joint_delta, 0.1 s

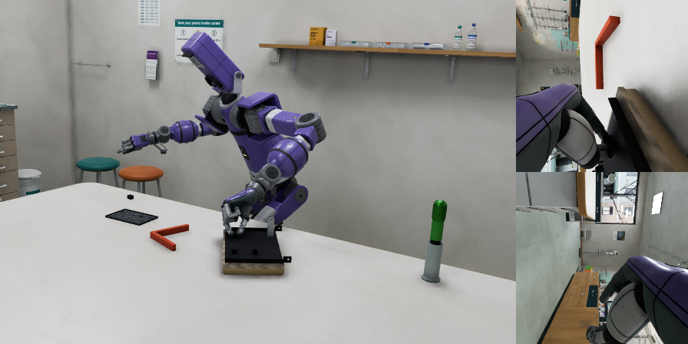R joints 159 131 -135 115 109 -10 -105, 428 -512 816, 72 -49 -49, 67 69 28, 23, tips 15 20 124, 15 73 126, 6 43 74, -10 41 66. L joints 102 100 -95 84 53 -2 -16, 463 690 807, 35 68 -64, -91 42 -5, 2, tips 15 -33 124, 16 -56 125, 6 -45 63, -10 -43 55. Torso joints 295. Base. Camera 1160 1929 1324, -51 -83 -23, -85 52 4

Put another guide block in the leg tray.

R501500500500500499499500t500500500i501499500m500500500r500500500 L520500483499491500504498t502484494i503516494m500500500r500501501 B500500500
